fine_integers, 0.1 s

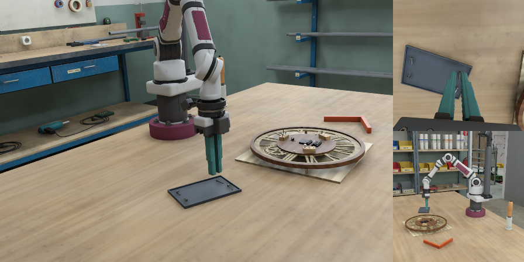R 369 -224 38, 2 -1 -100, 12 99 0, 9. Camera 939 -892 428, -65 69 -31, 74 67 -6
36895,-22409,3836,1907,31141,-61,912

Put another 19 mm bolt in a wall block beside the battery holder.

36472,-22142,3461,1117,30498,-5,1216
